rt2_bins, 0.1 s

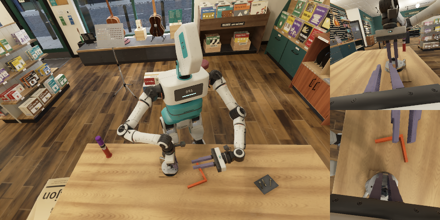R 459 -221 115, 5 16 -99, 94 -33 0, 16. L 520 -124 165, -20 -96 -17, -98 20 1, 25. Base. Camera 934 -336 1038, -72 14 -67, 28 95 -10

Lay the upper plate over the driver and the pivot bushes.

0 128 128 126 128 128 128 194 128 128 128 128 128 128 205 128 128 128
